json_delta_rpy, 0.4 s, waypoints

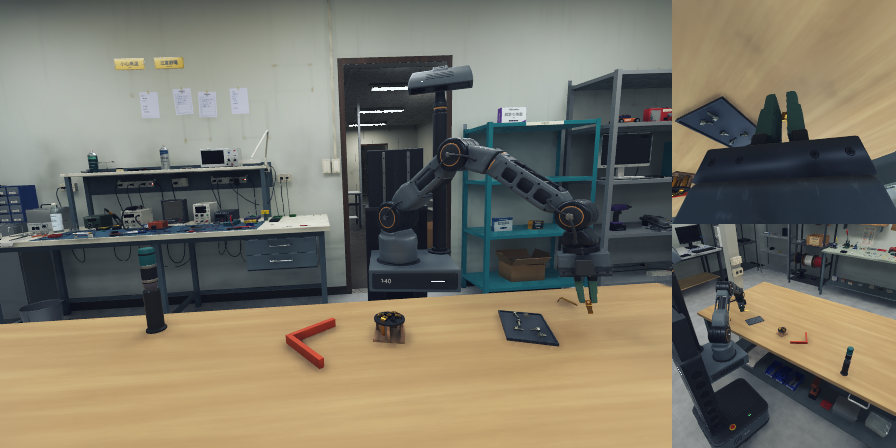R 463 407 67, 12 11 -99, 40 90 15, 11. Base. Camera 1251 -54 369, -98 -14 -15, -14 99 -4

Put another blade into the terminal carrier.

{"arm": {"position": {"x": 18.1, "y": -84.2, "z": 11.5}, "rotation": {"roll": 18.2, "pitch": 4.5, "yaw": -16.9}, "grip": 0.08}}
